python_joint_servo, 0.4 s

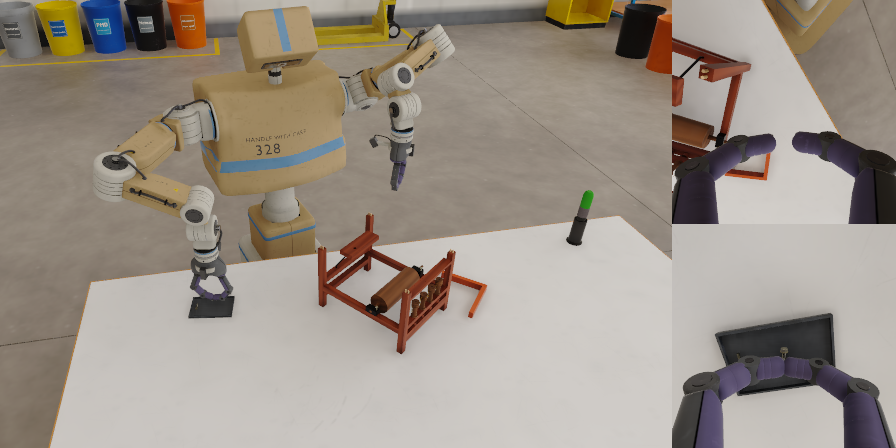R joints 94 51 -111 115 -72 -8 100, 331 -328 23, 0 0 -100, 60 80 0, 0, tips 0 -6 130, 0 6 130. L joints 137 27 -118 113 -70 34 126, 359 220 247, 0 0 -100, -70 71 0, 13, tips 0 15 131, 0 -14 130. Torso joints 447. Base. Camera 1437 -531 1006, -73 38 -56, 46 89 1
right.servo_j([1.632, 0.890, -1.933, 2.012, -1.255, -0.134, 1.740])
right.gripper.move(0.000)
right.move_thumb(0.000, -0.006, 0.130)
right.move_index(0.000, 0.006, 0.130)
left.servo_j([2.393, 0.475, -2.058, 1.969, -1.217, 0.596, 2.206])
left.gripper.move(0.013)
left.move_thumb(0.000, 0.015, 0.131)
left.move_index(0.000, -0.014, 0.130)
torso.move(0.447)
base.move(0.000, 0.000, 0.000)

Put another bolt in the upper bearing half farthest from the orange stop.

right.servo_j([1.708, 1.022, -1.858, 2.132, -1.263, -0.080, 1.841])
right.move_thumb(0.000, -0.004, 0.128)
right.move_index(0.000, 0.001, 0.127)
left.servo_j([2.394, 0.476, -2.057, 1.970, -1.217, 0.595, 2.207])
